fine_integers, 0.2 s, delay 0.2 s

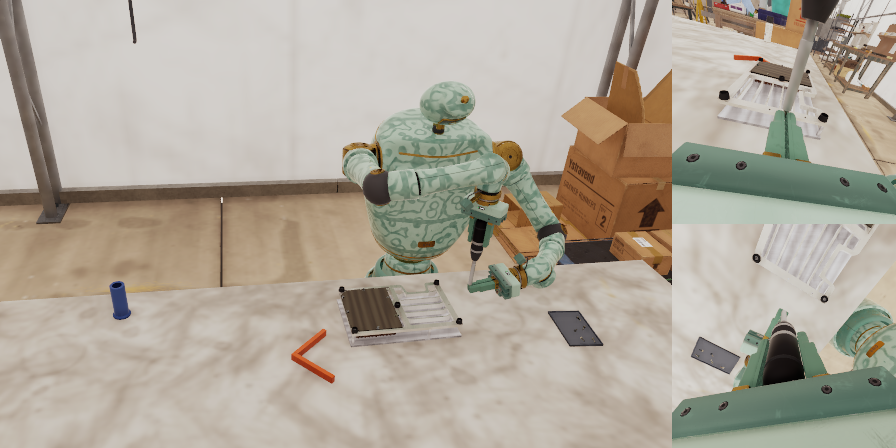R 469 23 240, 0 0 -100, -74 -67 0, 34. L 470 34 78, 3 -99 -15, -100 -3 0, 2. Base. Camera 1696 -625 1013, -86 17 -49, 17 98 4
46937,2332,24042,-28706,12701,4,3424,46956,3360,7834,13498,-13028,11545,180,0,0,0

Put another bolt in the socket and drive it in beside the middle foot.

46825,2444,24085,-30596,7210,-21,0,46952,3344,7899,13484,-13022,11557,47,0,0,0
